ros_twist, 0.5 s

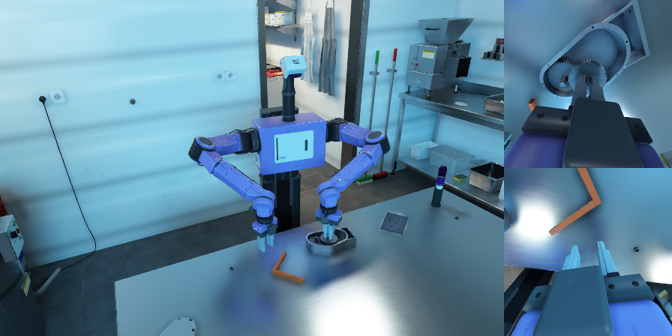R 500 -249 87, -1 1 -100, 50 -87 -1, 35. L 494 27 73, 0 5 -100, 71 71 4, 11. Base. Camera 1581 -510 964, -88 18 -43, 22 97 -5

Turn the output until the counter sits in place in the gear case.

right_twist: {linear: {x: 0.000, y: 0.000, z: 0.000}, angular: {x: 0.00, y: 0.00, z: 0.00}}
right_gripper: {position: 0.035}
left_twist: {linear: {x: 0.000, y: 0.000, z: 0.001}, angular: {x: -0.01, y: -0.01, z: -0.06}}
left_gripper: {position: 0.000}
cmd_vel: {linear: {x: 0.000, y: 0.000}, angular: {z: 0.000}}
